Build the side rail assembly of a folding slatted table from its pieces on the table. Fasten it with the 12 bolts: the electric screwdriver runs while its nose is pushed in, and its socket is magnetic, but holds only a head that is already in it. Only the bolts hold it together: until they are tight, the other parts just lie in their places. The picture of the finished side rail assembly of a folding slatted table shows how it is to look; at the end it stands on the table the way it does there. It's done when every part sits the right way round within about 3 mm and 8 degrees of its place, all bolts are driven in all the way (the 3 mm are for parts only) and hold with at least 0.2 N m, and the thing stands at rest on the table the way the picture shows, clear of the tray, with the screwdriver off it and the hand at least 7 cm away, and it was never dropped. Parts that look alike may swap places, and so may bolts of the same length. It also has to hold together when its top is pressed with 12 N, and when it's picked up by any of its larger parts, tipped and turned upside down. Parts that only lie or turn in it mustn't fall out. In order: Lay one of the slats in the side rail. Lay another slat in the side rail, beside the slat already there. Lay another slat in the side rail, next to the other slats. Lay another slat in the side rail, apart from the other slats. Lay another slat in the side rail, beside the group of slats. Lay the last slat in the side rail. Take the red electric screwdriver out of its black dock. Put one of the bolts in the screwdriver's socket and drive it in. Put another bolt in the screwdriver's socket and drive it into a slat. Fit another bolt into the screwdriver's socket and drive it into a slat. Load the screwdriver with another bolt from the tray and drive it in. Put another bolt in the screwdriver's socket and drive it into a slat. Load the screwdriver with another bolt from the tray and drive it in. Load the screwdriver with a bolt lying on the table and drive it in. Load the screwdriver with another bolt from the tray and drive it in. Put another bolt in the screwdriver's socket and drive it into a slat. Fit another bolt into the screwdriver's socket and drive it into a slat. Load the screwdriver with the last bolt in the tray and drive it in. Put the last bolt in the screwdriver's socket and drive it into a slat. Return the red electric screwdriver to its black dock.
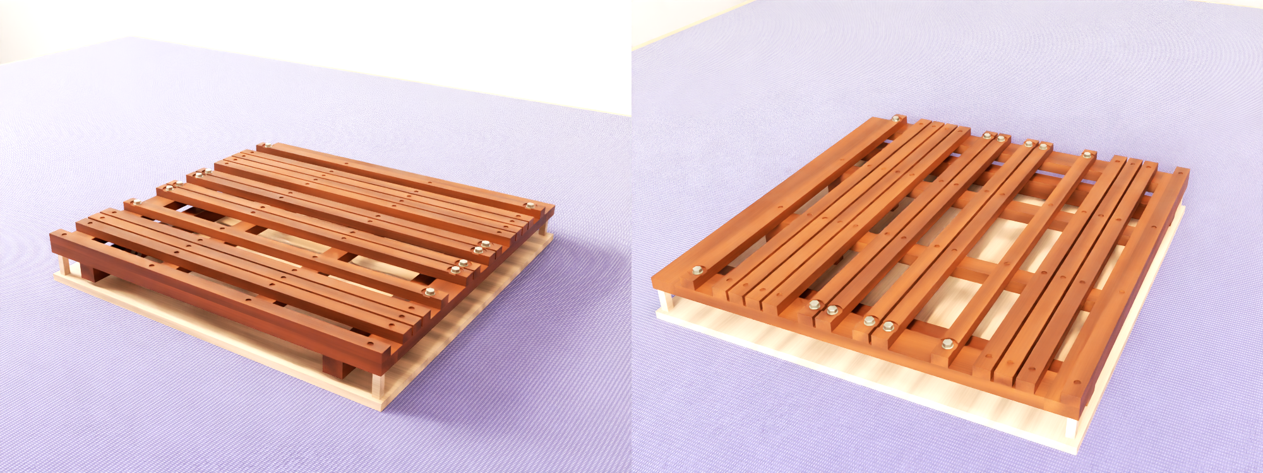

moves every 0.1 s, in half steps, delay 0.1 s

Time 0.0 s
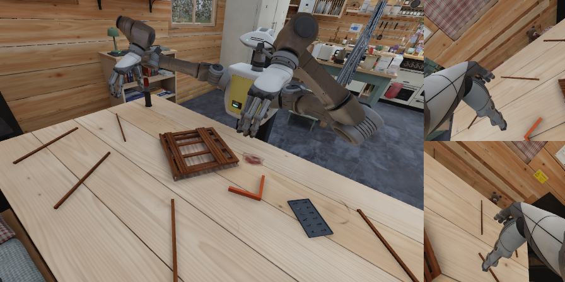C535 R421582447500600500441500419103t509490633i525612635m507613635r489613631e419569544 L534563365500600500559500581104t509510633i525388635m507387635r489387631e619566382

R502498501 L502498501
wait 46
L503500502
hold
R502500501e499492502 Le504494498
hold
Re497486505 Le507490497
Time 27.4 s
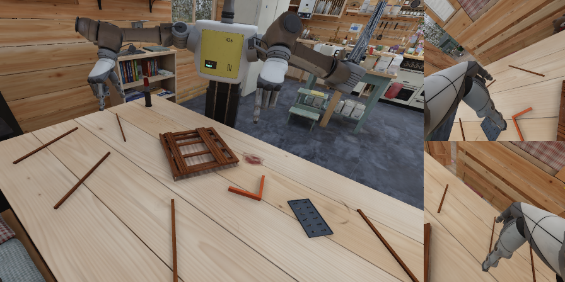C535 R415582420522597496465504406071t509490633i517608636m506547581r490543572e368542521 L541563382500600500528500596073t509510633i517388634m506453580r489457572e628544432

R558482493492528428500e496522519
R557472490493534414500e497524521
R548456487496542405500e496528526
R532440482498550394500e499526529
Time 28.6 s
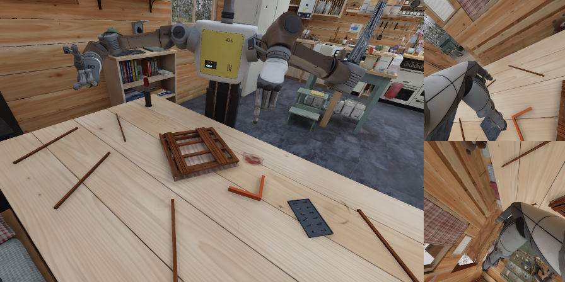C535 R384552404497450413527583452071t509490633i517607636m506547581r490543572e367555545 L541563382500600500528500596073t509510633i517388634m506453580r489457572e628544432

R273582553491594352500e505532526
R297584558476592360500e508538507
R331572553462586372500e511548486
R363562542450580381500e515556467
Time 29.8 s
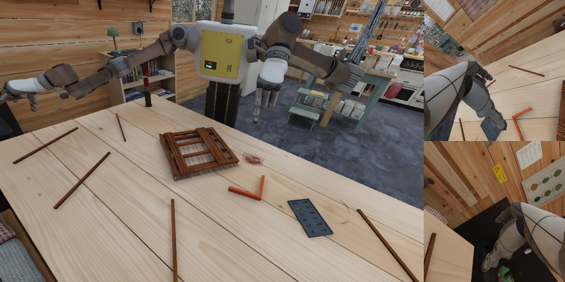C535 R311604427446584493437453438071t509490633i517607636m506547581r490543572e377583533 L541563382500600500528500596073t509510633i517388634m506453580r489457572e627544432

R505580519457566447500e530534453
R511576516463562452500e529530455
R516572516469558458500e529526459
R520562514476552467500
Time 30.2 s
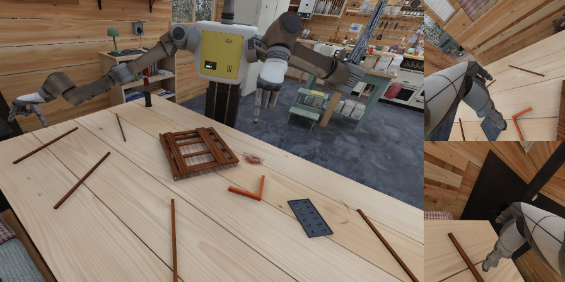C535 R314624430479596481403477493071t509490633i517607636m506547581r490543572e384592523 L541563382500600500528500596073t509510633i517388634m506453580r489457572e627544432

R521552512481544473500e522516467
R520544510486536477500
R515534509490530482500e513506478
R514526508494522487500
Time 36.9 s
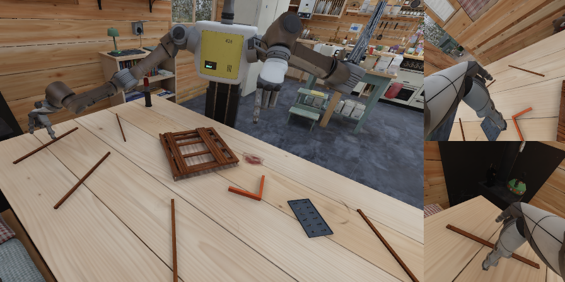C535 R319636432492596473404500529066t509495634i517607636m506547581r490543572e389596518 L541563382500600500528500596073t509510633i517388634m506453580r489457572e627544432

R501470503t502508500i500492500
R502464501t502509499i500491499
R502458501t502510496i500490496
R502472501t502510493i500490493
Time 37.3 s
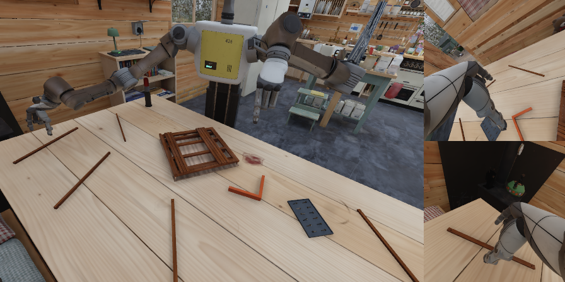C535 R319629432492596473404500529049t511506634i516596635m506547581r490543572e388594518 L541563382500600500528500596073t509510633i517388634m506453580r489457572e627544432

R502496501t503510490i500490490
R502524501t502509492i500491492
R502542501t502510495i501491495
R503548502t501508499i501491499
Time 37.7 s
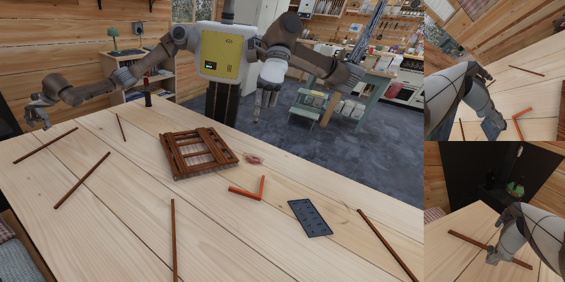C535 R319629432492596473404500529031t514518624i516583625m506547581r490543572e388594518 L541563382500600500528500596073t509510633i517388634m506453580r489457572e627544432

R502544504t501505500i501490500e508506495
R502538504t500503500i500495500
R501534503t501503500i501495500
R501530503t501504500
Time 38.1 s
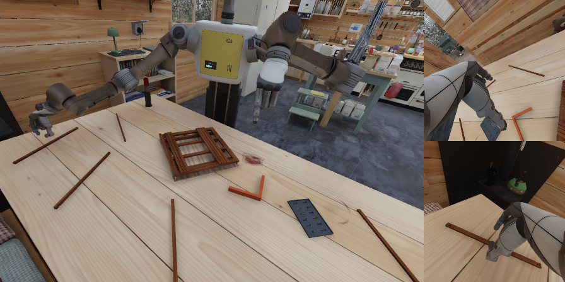C535 R319640432492596473404500529017t516526622i518572624m506547580r490543572e390597518 L541563382500600500528500596073t509510633i517388634m506453580r489457572e628544432

R501526503t501505500
R502518501t501502500i500499500
R503512502t500504499i500495498m500500499r500500499
R503506502t501508497i501491496m500500496r500500497
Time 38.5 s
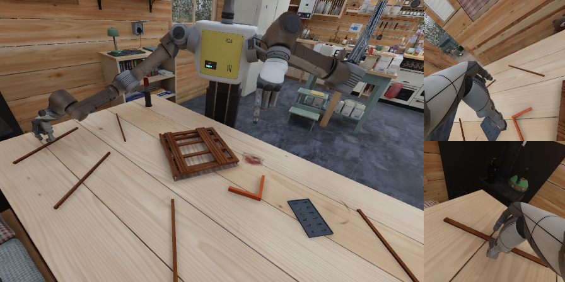C535 R318646432492596473404500528012t516530622i518569624m506547580r490543571e392598517 L541563382500600500528500596073t509510633i517388634m506453580r489457572e628544432

Rt501509497i502491496r500500497
R502500501t500499501i499504502m500500502r500500501
Rm500500502
Rm500500503
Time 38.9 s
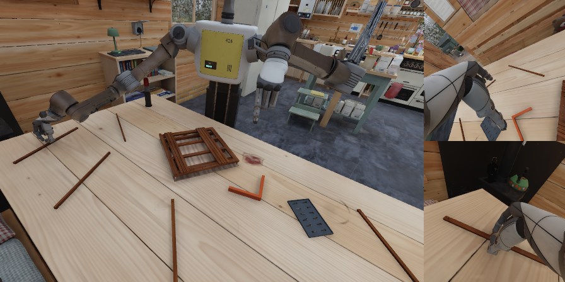C535 R319647432492596473404500528001t518537620i520563621m507547578r490543569e392598517 L541563382500600500528500596073t509510633i517388634m506453580r489457572e628544432

R502498501
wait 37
R501498503
R501504503
R501512503
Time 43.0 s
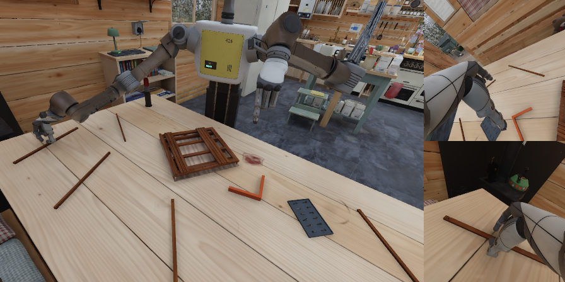C535 R318647432492596473404500528009t517533622i518569624m507547580r490543571e392598517 L541563382500600500528500596073t509510633i517388634m506453580r489457572e628544432

R502516501
R502516501
R502512501
R501506503
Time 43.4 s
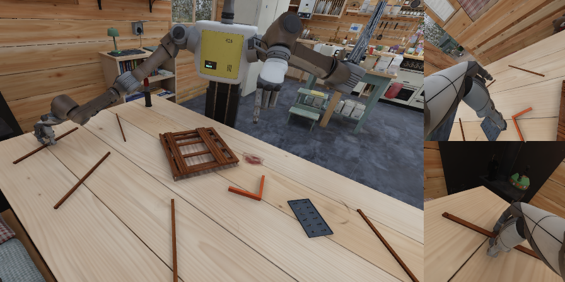C535 R319651432492596473404500528009t517533622i518569624m507547580r490543571e393599516 L541563382500600500528500596073t509510633i517388634m506453580r489457572e628544432

R501502503
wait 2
Rt500501500i500498500
Rt501505500i501495500
hold
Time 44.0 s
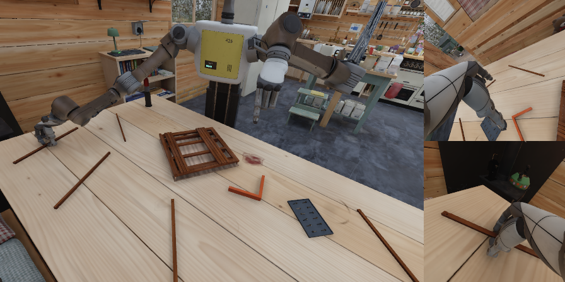C535 R318652432492596473404500528008t517533622i518568624m507546580r490543571e393599516 L541563382500600500528500596073t509510633i517388634m506453580r489457572e628544432

Rt501505500i501495500
Rt501505500i500495500
Rt501505500i500495500
Rt500501499i500499499
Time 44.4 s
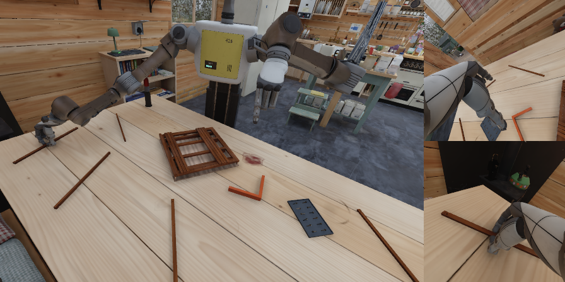C535 R318652432492596473404500528000t518539623i519563624m507546580r490543571e393599516 L541563382500600500528500596073t509510633i517388634m506453580r489457572e628544432

R502500501t500505498i501495497m500501498r500500499
Rt501508496i502492495m500500496r500500497
Rt501509497i502491496
Rt500509497i501491496m500500497r500500497
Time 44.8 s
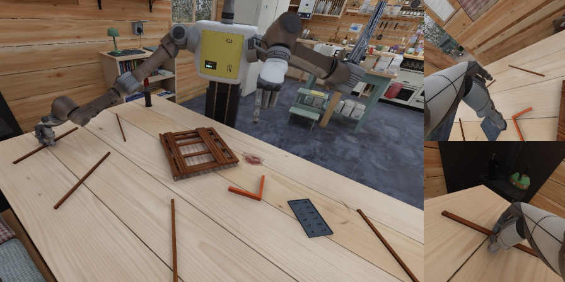C535 R318652432492596473404500528000t518540622i520562623m507547577r490543569e393599516 L541563382500600500528500596073t509510633i517388634m506453580r489457572e628544432

Rt501509497m500500497r500500497
Rt501509497m500500497r500500497
Rt500509497m500500497r500500497
Rt500509497m500500497r500501497
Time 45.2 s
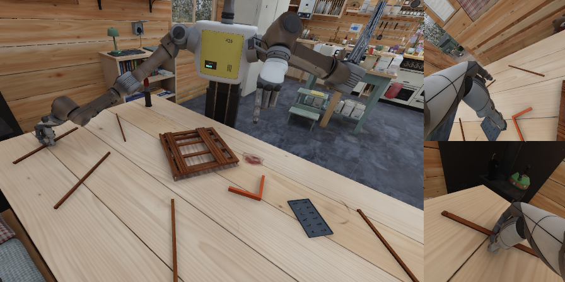C535 R318652432492596473404500528000t518540622i519562623m507547573r490543565e393599516 L541563382500600500528500596073t509510633i517388634m506453580r489457572e628544432

R502496501t500509497m500500497r500501497
Rt500509497m500500497
R502492501t500509497m500501497r500501498
R501490503t500509497
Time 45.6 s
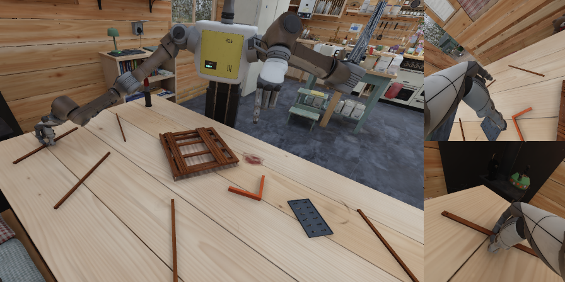C535 R319652432492596473404500528000t518540622i519562623m507547570r490544562e393599516 L541563382500600500528500596073t509510633i517388634m506453580r489457572e628544432

R501486503t500508497m500501499r499501499
R501482503t500509496m500501499r499502499
R502478501t500509496
R502478501t500509496
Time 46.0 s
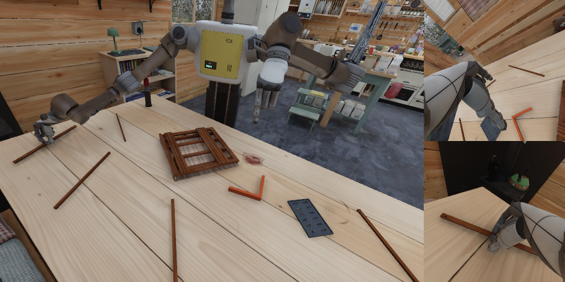C535 R318648432492596473404500528000t518540622i519561623m507549568r489547560e393598516 L541563382500600500528500596073t509510633i517388634m506453580r489457572e628544432

R502484501t500509496
Rt500509496
Rt500509496
Rt500509496
Rt500509496
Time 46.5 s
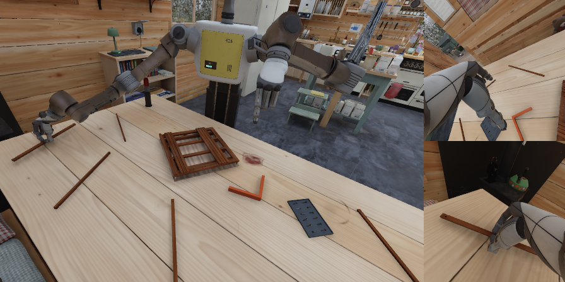C535 R318647432492596473404500529000t518540622i519561623m507549568r489547560e392598517 L541563382500600500528500596073t509510633i517388634m506453580r489457572e628544432

Rt500509496
Rt500509497
Rt500509497
Rt500509496
Rt500509496i501493497
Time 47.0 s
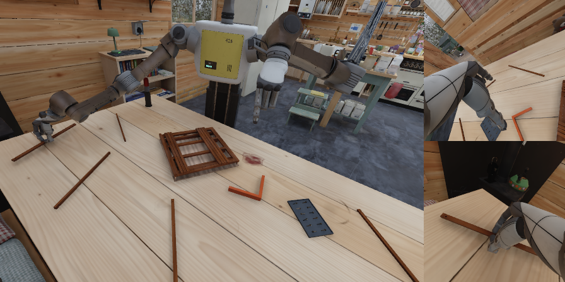C535 R318647432492596473404500528000t518540622i519561623m507549568r489547560e392598517 L541563382500600500528500596073t509510633i517388634m506453580r489457572e628544432

Rt500509496
Rt500509496
Rt500509496
Rt500509496
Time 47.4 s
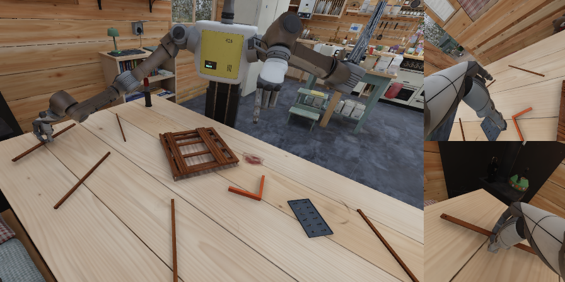C535 R318647432492596473404500528000t518540622i519562623m507549568r489547560e392598517 L541563382500600500528500596073t509510633i517388634m506453580r489457572e628544432

Rt500509496
Rt500509496
Rt500509496
Rt500509496
Rt500509496
Rt500509496
Rt500509496
Rt500509496
Rt499509496
Rt499509496
Rt499509496
Rt499509496
Rt499509496
Rt499509496
Rt499509496
Rt499509496
Rt499509496
Rt499509496
Rt499509496
Rt499509496
Rt499509496
Rt499509496
Rt499509496
Rt499509496
Rt499509496
Rt499509496
Rt499509496
Rt499509496
Rt499509496
Rt499509496
Rt499509496
Rt499509496
Rt499509496
Rt499509496
Rt499509496
Rt499509496
Rt499509496
Rt499509496
Rt499509496
Rt499509496
Rt498509496
R503490502t498509496 L499500502t501497501i500502501
R503470502500498500500t498509496 L492504505t500495501i500503501
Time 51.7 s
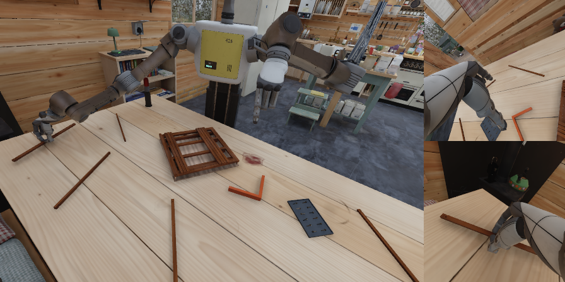C535 R318647432492596473404500528000t518540622i519562623m507549568r489547560e392598517 L541563382500600500528500596073t509510633i517388634m506453580r489457572e627544432

R502446504500494500500t498509496 L487510506t500488503i500510503m500500498r500500498
R502424504500490500500t498509496e475478515 L481514508499502502500t500476502i500522504m501500496r500500497
R503412502499484502500t498509496 L479516508501504503500t500478501i500521503r500500497
R505408499496472502500t498509496 L476518509501506505500t500474499i501525501m500500497r500500497
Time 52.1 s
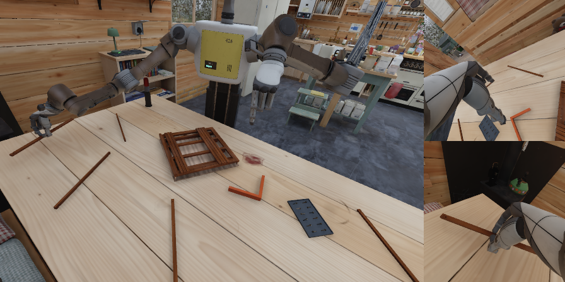C535 R319635433493596472403499523000t518540622i519562623m507549568r489547560e388595521 L537565383500600500529500596045t512491637i517406638m507453577r489457569e625547431

R507412500496464502500t498509496 L473522510500506507500t499487498i501513500m500500497r500500497
R509418501496462502500t498509496 L469526509500510512500t499486497i501514497m500500497r500500497
R512424500496460502500t498509496e471468536 L466528510500512512500t498494497i500506497m500500497r500499497
R516428500497460501500t498509496 L466528510502514513500t498491497i500508496m500500497r500499497
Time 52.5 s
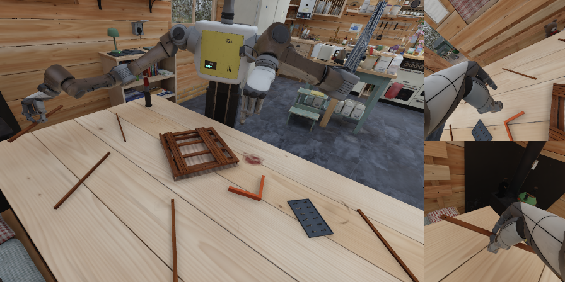C535 R321617432498595469400497498000t518540622i519562623m507549567r489547560e382590530 L531571384494600501535502594014t515471634i518427637m507453574r489457565e623552431

R520428498496460500500t498509496 L463528511501514514500t498495496i500504497m500500497r500499497
R523430497495460501500t498509496 L466530510501514514500t499492495i501507496m500500497r500499497
R528432496495460501500t498509496 L466528510501514514500t497499498i500499499m500500497r500499497
R533436496495460501500t498509496 L466528510501514514500t498497498i501502499m500499498r500499498
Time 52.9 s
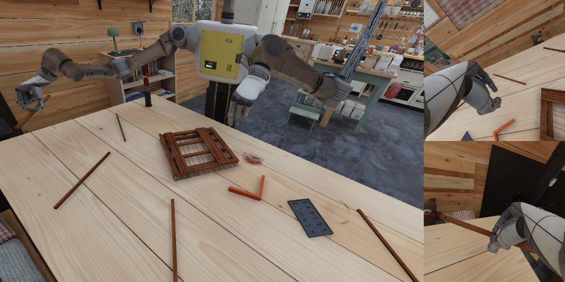C535 R325603432506594467405495470000t518540622i519562623m507549567r489547560e377583537 L522577386485599503544504590002t517463629i518435632m507453570r489455561e622560431

R537438492496460502500t498509496 L466528510501512514500t498500497i501501494m500499498r500499498
R545444492496460502500t498509496 L466528510501514514500t500494489i502508482m500499499r500498499
R552450491495462501500t498509496 L466528510501514514500t499512495i498488493m500501511r500502511
R556458492495462501500t498509496e488478512 L466528510501514514500t498515498i497483500
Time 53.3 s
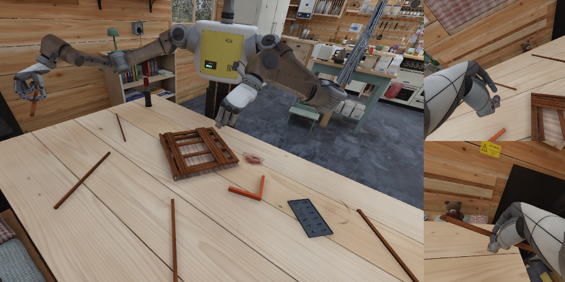C535 R334591430513594468417492444000t518540622i519562623m507549567r489547560e374578541 L513583388476597505553509585000t518460623i520440620m507452568r489453560e619567433

R560464489495460501500t498509496 L466530510501514514500t496520505i498488504m500500510r500502509
R564470487496460500500t498509496 L464528509501514514500t497515503
R567476486496460500500t498509496 L464528509501512514500t499506499i500504500
R568478487496460502500t498509496 L466530510501512514500t501498496i501504500
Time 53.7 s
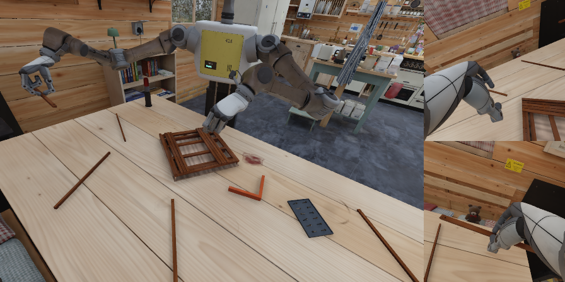C535 R347585428521593470436489424000t518540622i519562623m507549567r489547560e372575543 L505589389467594509560513579028t514483626i517425623m507453580r489456571e616575434

R568480487496460502500t498509496 L467530508501514514500t502492496i501505500
R570482488495460501500t498509496 L466530510501514514500t502490498i501505500
R571488487496460500500t498509496 L464528509501514514500t502490499i500505500
R569492486496460500500t498509496 L464528509501514514500t502490500i500505500
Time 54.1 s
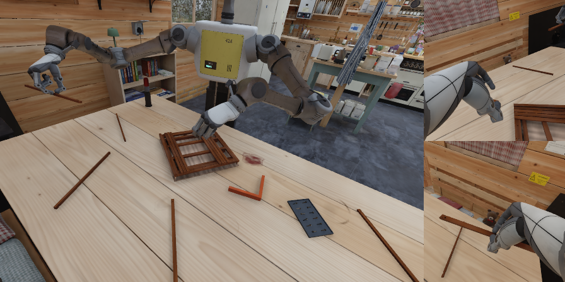C535 R361582425527593474461486409000t518540622i519562623m507549567r489547560e372574542 L496596391459590514566519572016t516474622i518431624m507453580r489456571e613581435

R570492484495460501500t498509496 L467528508501512514500t501490500i500505500
R570494484495462501500t498509496 L467528508501512514500t500499500i500502500
R572498485496462502500t498509496 L466528510501514514500t500494498i501509497m500500498r500500499
R572502485496460502500t498510496i502492497 L464528509501514514500t501487495i503516493m500500496r500500497
